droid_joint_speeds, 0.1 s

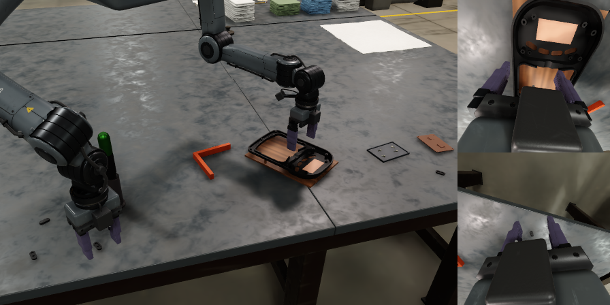R joints 38 62 -58 87 -73 -21 108, 417 -431 115, 0 -1 -100, -4 -100 1, 54. L joints 0 -1 7 93 -13 -93 6, 427 271 63, -1 0 -100, 0 -100 0, 94. Torso joints 541. Base. Camera 1030 -677 758, -58 59 -56, 71 70 0

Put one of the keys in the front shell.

[-0.49, 0.17, -0.05, 0.35, 0.54, -0.10, 0.14, 0.72, -0.01, 0.00, 0.00, 0.01, 0.00, 0.00, 0.00, 0.00, 0.000, 0.000, 0.000, 0.00]
